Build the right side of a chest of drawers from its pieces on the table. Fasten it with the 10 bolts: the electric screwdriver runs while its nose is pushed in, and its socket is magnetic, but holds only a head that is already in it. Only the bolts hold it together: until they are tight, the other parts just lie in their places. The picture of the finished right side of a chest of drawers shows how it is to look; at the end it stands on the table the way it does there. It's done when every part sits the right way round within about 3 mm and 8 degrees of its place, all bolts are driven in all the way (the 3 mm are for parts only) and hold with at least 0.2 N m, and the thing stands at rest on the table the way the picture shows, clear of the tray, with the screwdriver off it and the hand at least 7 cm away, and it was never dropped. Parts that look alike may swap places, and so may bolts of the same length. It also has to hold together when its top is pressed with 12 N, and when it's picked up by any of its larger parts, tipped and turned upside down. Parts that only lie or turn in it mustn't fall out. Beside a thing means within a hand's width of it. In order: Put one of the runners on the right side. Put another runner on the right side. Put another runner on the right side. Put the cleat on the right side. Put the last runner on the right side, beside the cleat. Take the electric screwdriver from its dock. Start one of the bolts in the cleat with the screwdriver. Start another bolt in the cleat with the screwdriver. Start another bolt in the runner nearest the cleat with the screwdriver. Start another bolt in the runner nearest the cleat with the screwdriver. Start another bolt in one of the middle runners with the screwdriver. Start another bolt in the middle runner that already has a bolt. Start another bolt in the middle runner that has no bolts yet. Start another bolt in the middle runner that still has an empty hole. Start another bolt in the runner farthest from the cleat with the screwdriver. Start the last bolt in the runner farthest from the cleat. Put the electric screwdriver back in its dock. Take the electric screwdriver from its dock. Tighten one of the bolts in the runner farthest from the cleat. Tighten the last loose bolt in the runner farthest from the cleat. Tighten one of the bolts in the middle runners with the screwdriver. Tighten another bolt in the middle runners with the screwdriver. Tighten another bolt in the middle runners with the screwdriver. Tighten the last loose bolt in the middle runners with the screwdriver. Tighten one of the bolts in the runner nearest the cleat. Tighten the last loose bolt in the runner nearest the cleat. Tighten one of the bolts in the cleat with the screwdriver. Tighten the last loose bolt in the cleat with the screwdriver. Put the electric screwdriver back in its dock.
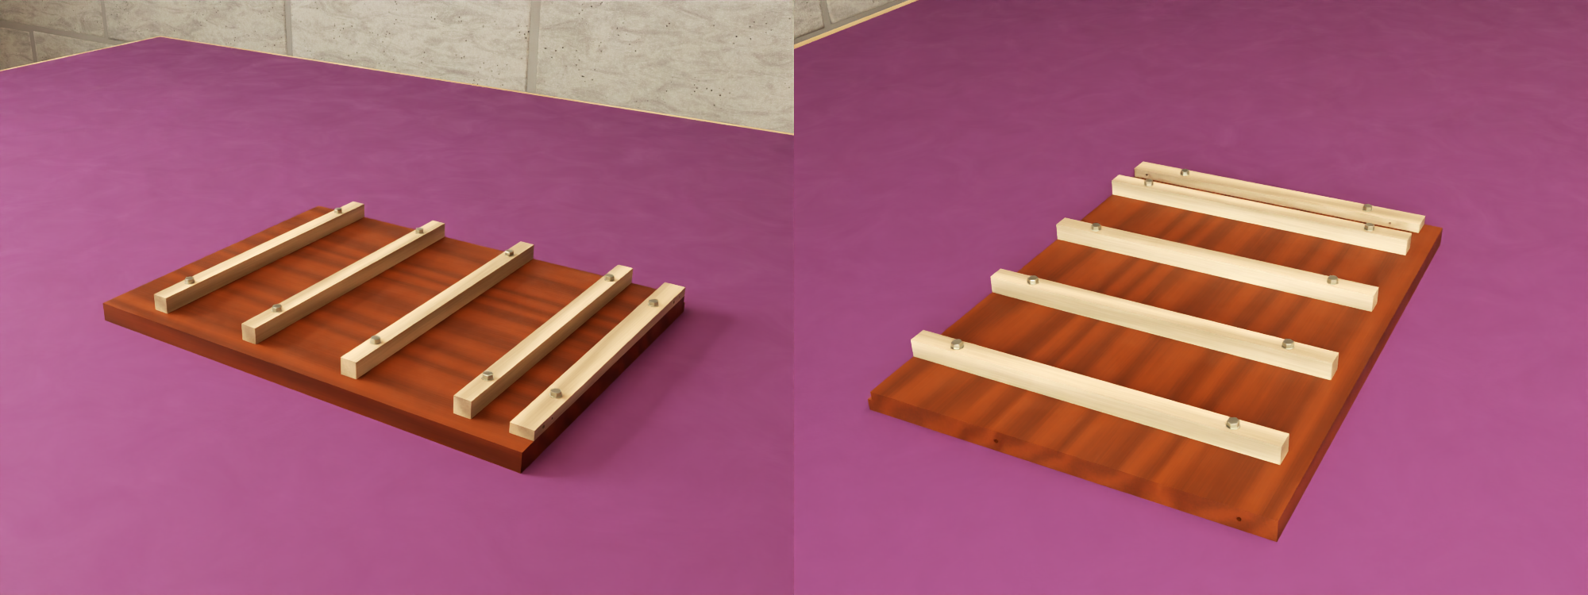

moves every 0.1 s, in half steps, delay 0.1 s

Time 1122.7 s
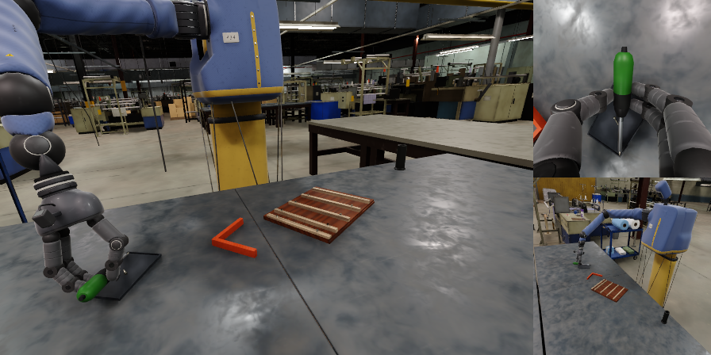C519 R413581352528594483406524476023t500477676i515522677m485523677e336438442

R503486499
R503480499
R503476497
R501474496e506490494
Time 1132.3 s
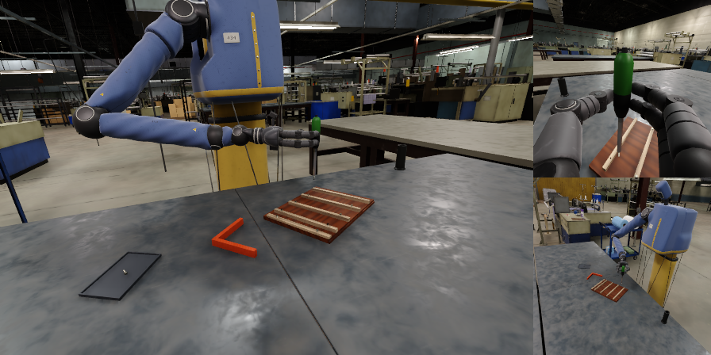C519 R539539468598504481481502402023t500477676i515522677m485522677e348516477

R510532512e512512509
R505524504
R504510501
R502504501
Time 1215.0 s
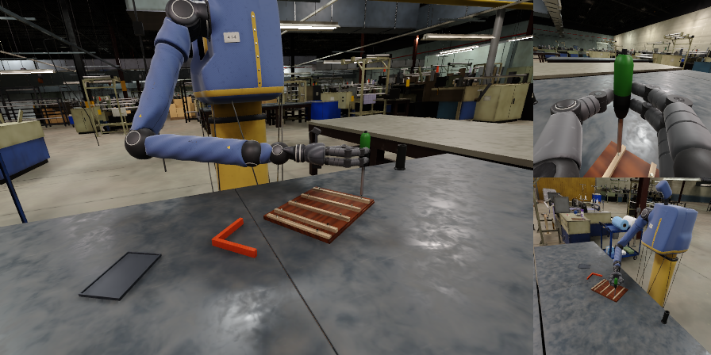C519 R572551444598501480480501402023t500477676i515522677m485522677e381538485

R503506503
R503504503
R501502503
hold
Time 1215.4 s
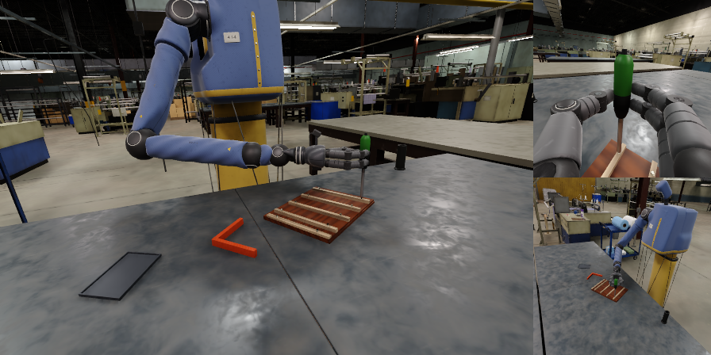C519 R572552444598501480480501402023t500477676i515522677m485522677e381539486

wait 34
Ri500481493
hold
hold
hold
hold
R501500503
R501504503
R501506503
R501508503
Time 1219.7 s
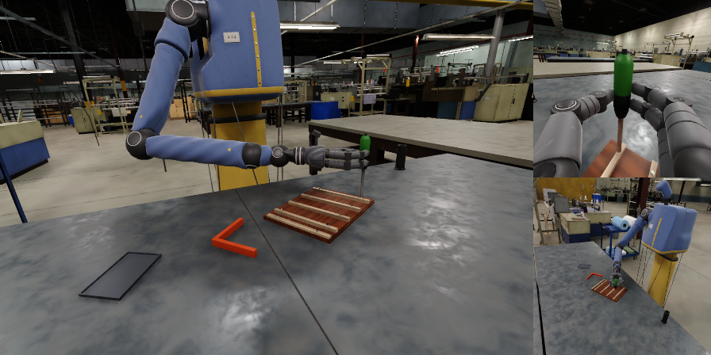C519 R572552444598501480480501402023t500477676i515522677m485522677e382539486

R501506503500500500500
R501506503
hold
R501506503
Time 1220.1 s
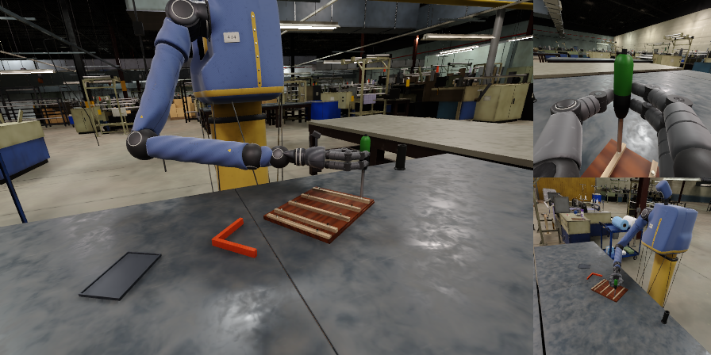C519 R572553444598501480480501402023t500477676i515522677m485522677e382539486

hold
hold
hold
hold
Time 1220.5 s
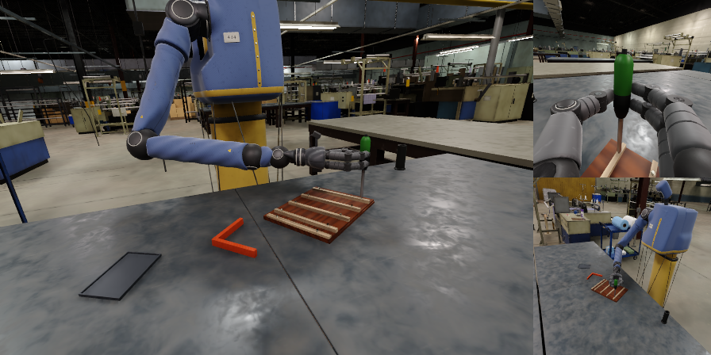C519 R572553444598501480480501402023t500477676i515522677m485522677e382539486

hold
hold
hold
hold
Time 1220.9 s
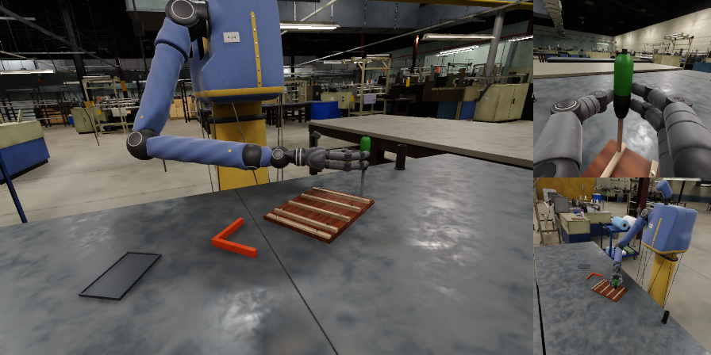C519 R572553444598501480480501402023t500477676i515522677m485522677e382539486

hold
hold
hold
hold
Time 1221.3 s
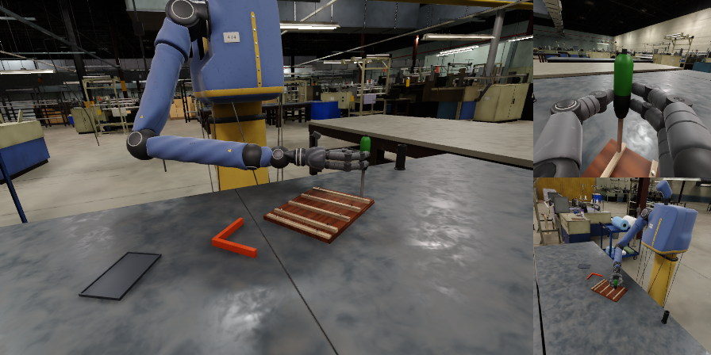C519 R572553444598501480480501402023t500477676i515522677m485522677e382539486

hold
hold
hold
hold
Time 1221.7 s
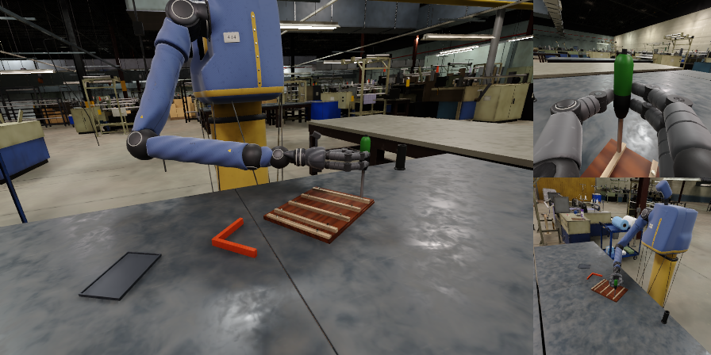C519 R572553444598501480480501402023t500477676i515522677m485522677e382539486

hold
hold
hold
hold
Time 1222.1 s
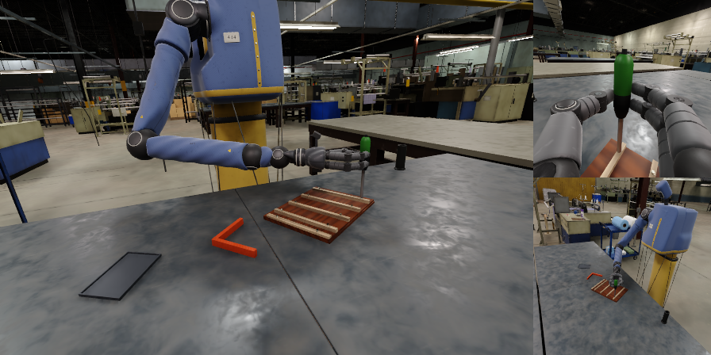C519 R572553444598501480480501402023t500477676i515522677m485522677e382539486

hold
hold
hold
hold
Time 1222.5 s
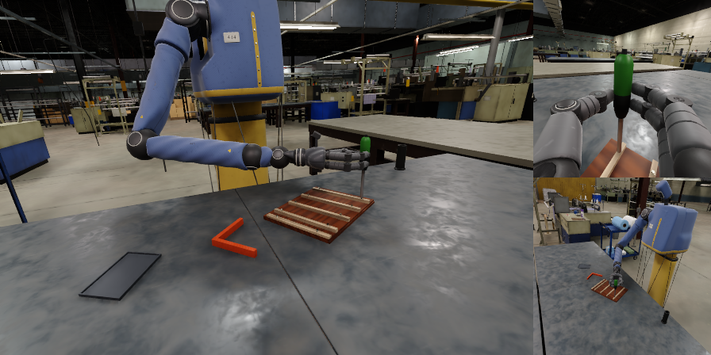C519 R572553444598501480480501402023t500477676i515522677m485522677e382539486

hold
hold
hold
hold
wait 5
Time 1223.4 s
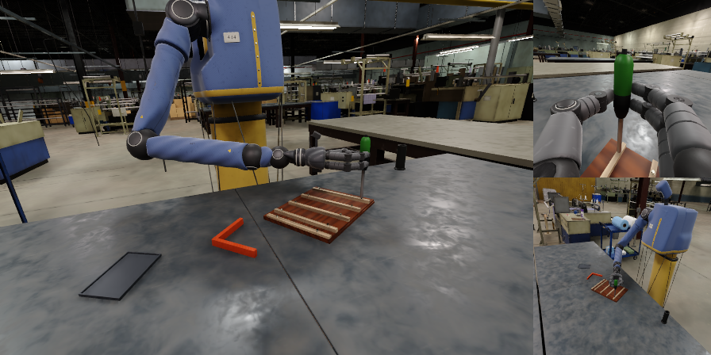C519 R572553444598501480480501402023t500477676i515522677m485522677e382539486

hold
hold
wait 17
R499498502
R499492502
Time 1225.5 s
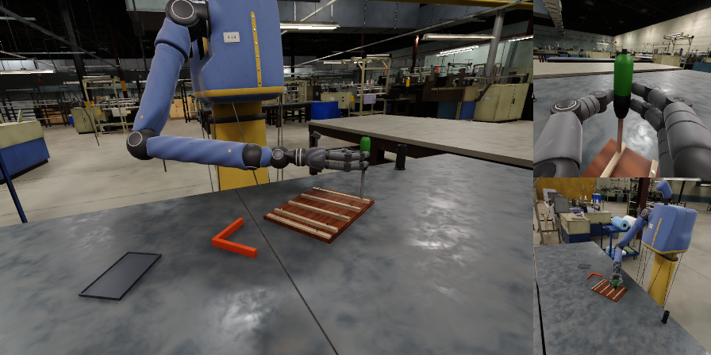C519 R572553444598501480480501402023t500477676i515522677m485522677e382539486

R499488504
R501484504e496494492
R501484503
hold
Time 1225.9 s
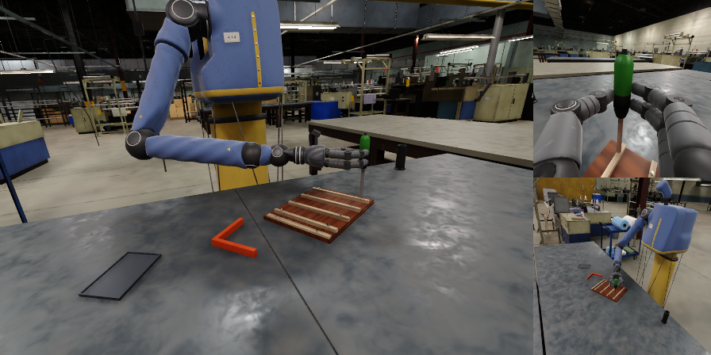C519 R572551444598501480480501402023t500477676i515522677m485522677e381538485

hold
hold
hold
hold
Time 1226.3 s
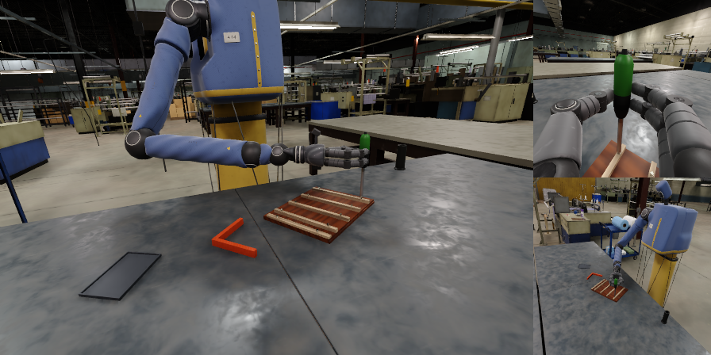C519 R572551444598501480480501402023t500477676i515522677m485522677e381538485

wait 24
Ri500480492
hold
hold
hold
hold
hold
hold
hold
hold
hold
hold
hold
R501494503
R503488503
R501478503
R501466503
R502450501
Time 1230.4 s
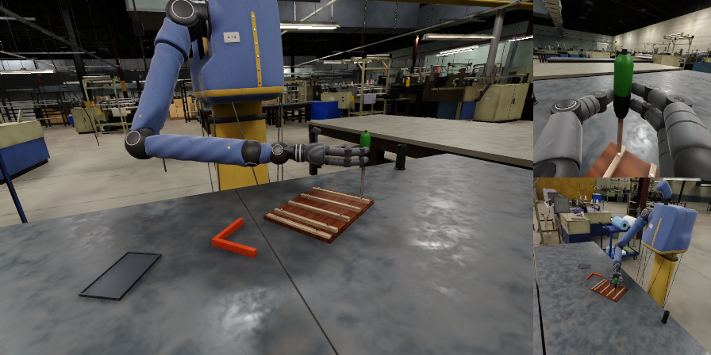C519 R572548444598501480480501402023t500477676i515522677m485522677e381538485

R504432501e496486477
R504424501
R504424501
R504430501e497484478
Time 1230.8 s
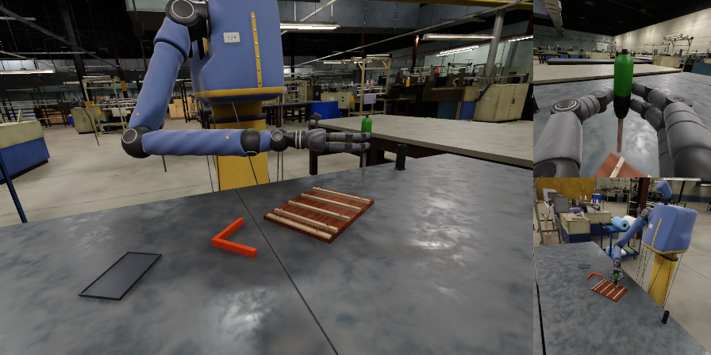C519 R572535444598501480480501402023t500477676i515522677m485522677e380535481

R503442503
R503458503
R501472504
R499480502
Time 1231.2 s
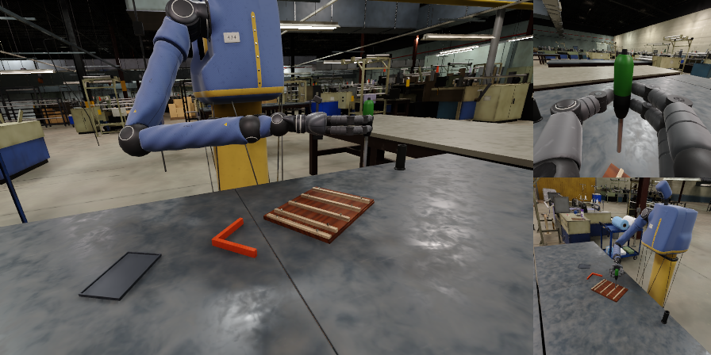C519 R573525444598501480480501402023t500477676i515522677m485522677e380534478

hold
hold
hold
hold
hold
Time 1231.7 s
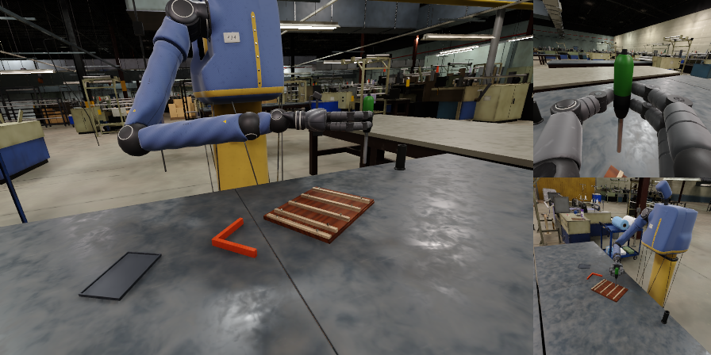C519 R572523444598501480480501402023t500477676i515522677m485522677e380533477

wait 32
B499503500
B498511500
B497520500
B496530500
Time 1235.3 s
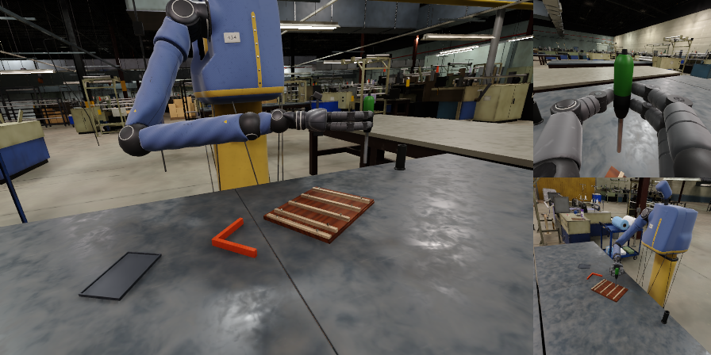C519 R574523445598501480480501402023t500477676i515522677m485522677e384533479

B494539500
B492548500
B491555500
B490561500
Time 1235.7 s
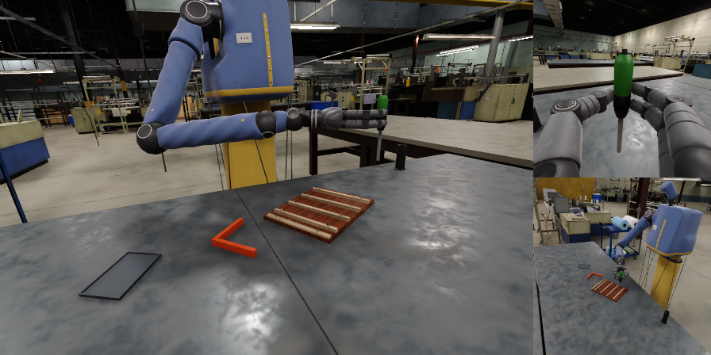C519 R591523453598501481480501402023t500477676i515522677m485522677e402533488

B489565500
B489568500
B489571500
B489570500
